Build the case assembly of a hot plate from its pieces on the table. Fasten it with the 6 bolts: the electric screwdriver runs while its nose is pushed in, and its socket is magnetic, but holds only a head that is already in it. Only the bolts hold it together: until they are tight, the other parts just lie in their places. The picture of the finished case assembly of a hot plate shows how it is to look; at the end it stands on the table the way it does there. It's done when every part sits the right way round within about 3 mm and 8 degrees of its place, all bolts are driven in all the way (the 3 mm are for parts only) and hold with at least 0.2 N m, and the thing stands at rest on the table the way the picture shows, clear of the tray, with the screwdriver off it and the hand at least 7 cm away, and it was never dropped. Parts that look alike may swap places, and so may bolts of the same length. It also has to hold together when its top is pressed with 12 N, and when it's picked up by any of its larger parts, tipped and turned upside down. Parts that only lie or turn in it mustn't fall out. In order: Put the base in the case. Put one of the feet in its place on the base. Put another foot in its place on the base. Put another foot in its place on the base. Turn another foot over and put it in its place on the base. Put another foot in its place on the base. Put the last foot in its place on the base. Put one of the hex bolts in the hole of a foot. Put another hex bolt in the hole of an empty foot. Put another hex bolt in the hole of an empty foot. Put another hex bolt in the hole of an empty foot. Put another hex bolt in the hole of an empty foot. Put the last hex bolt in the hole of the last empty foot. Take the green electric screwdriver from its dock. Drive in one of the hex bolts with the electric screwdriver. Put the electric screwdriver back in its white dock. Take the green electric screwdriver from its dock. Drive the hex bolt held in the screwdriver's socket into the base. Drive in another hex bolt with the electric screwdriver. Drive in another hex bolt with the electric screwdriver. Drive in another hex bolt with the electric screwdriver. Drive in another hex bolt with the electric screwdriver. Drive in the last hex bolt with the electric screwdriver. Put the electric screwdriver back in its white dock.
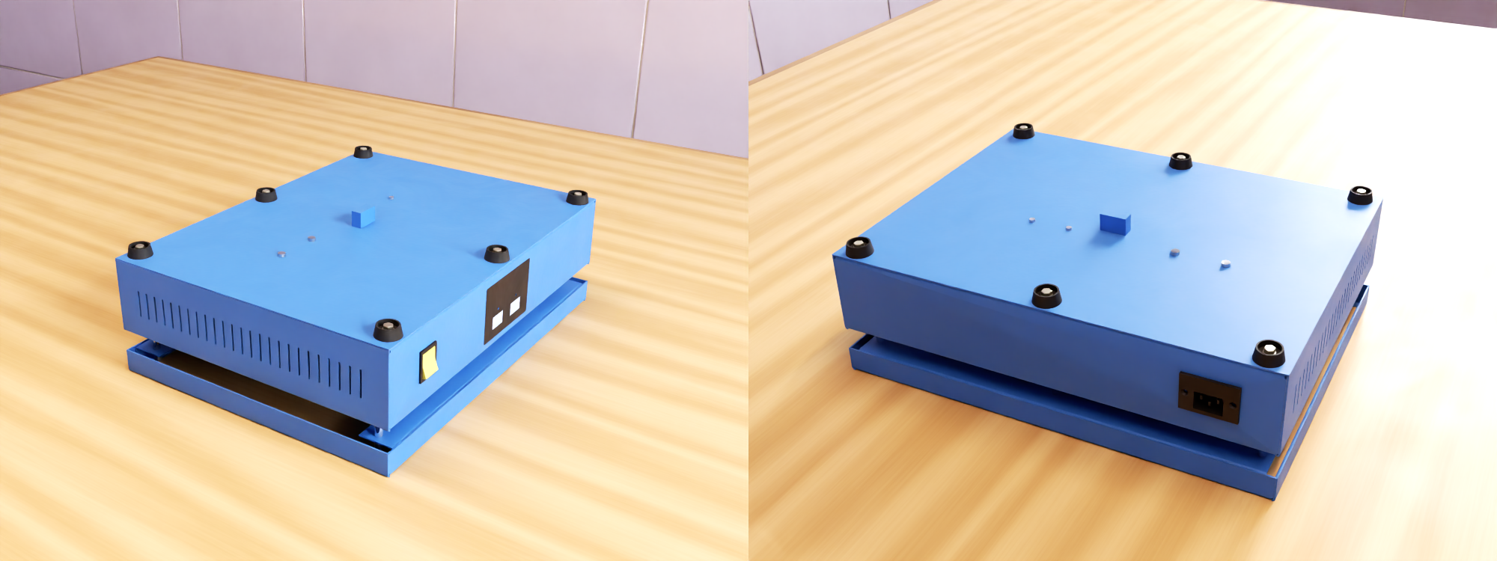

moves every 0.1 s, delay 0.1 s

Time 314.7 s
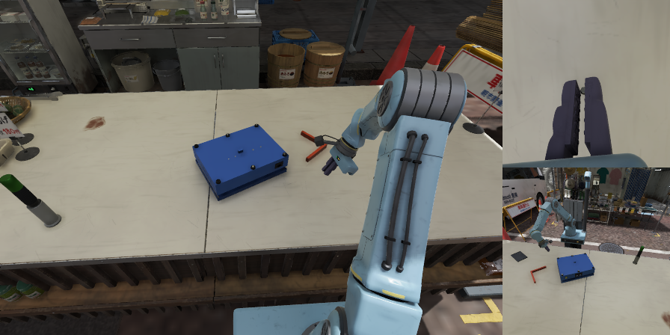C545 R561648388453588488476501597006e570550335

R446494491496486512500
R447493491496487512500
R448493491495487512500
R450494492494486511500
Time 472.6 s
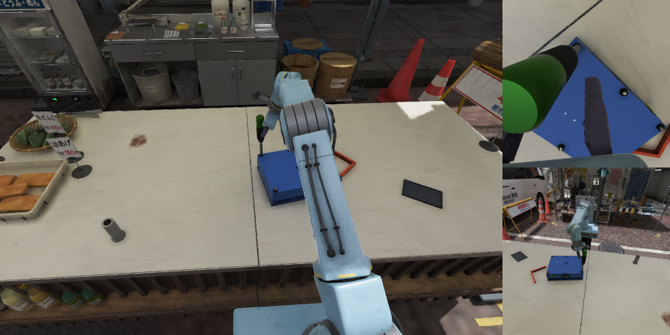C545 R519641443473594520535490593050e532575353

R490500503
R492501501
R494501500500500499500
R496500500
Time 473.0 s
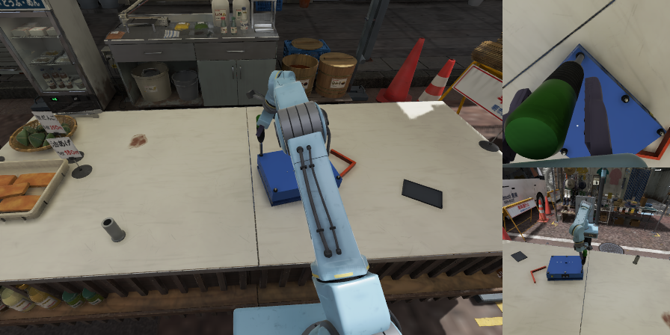C545 R515641444473594520535490593050e530577353

hold
hold
hold
hold
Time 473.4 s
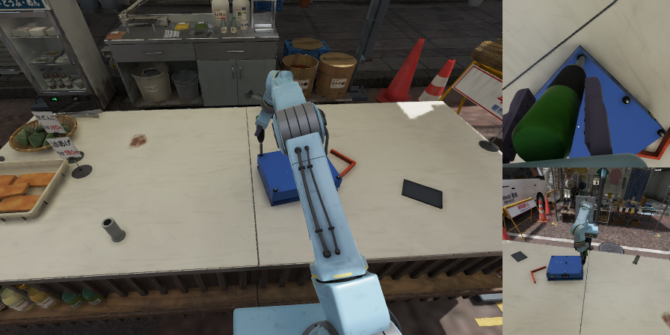C545 R514641444473594520535490593050e530577353

hold
hold
hold
hold
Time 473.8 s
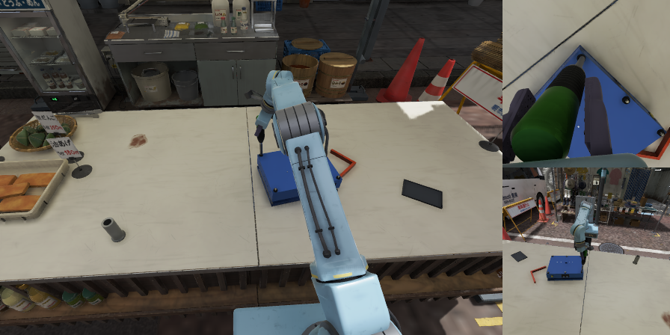C545 R514641444473594520535490593050e530577353

hold
hold
hold
R500500500500500500460
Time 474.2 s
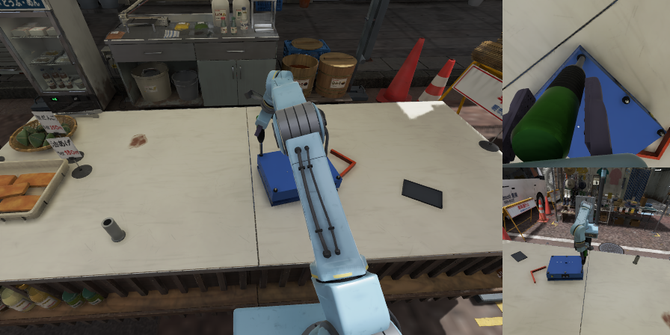C545 R514641444473594520535490593050e530577353

R499501498500500500460
R499501496500500500460
R500500497500500500468
hold
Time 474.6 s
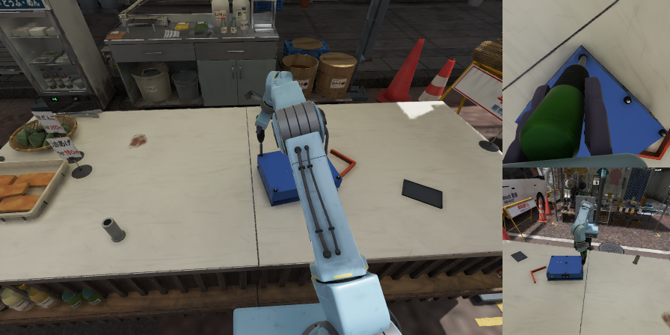C545 R514641443473594520535490593031e530576353

hold
hold
hold
hold
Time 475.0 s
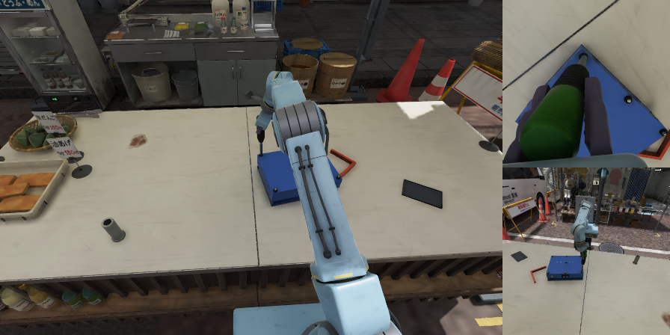C545 R514641443473594520535490593031e530576353

hold
hold
hold
hold
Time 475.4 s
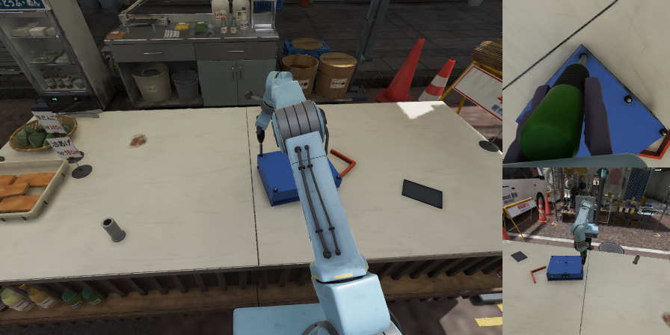C545 R514641443474594520535490593031e530576353

hold
hold
hold
hold
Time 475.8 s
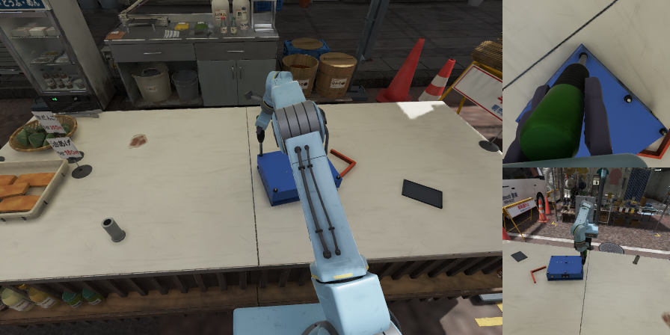C545 R514641443474594520535490593031e530576353

hold
R500499500
hold
hold
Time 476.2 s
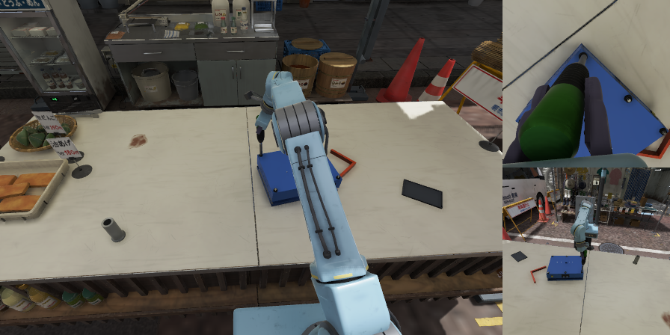C545 R514641442474594520535490593031e530576353

hold
hold
hold
hold
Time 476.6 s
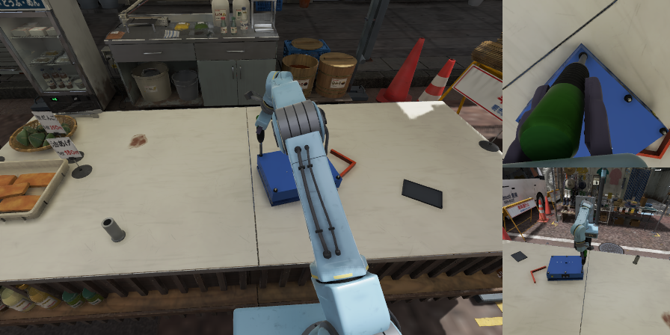C545 R514641442474594520535490593031e530576353

hold
hold
hold
hold
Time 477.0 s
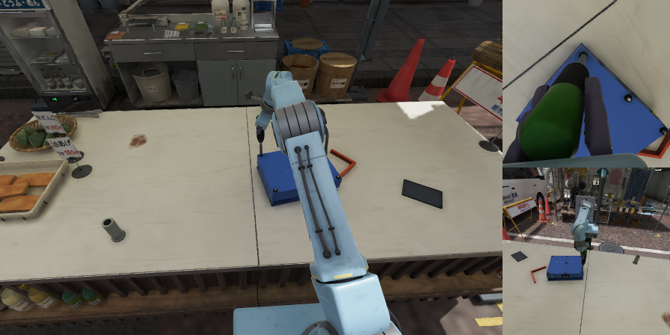C545 R514641442474595520535490593031e530576353

hold
R499500500
hold
hold
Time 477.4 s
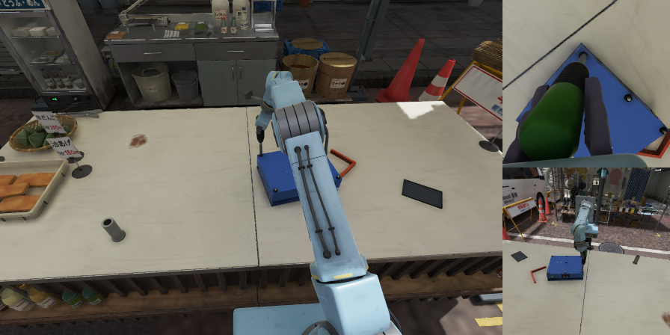C545 R514641442474595520535490593031e529575352

hold
hold
hold
hold
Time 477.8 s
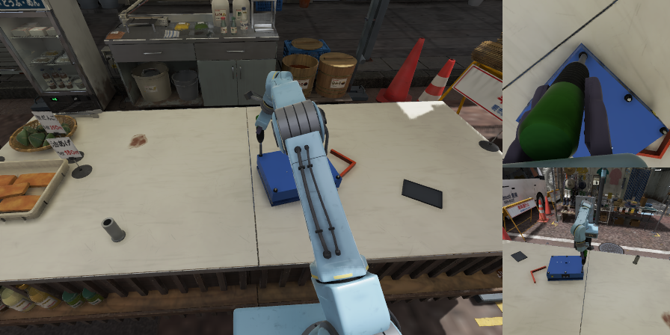C545 R514641442474594520535490593031e529575352

hold
hold
hold
hold
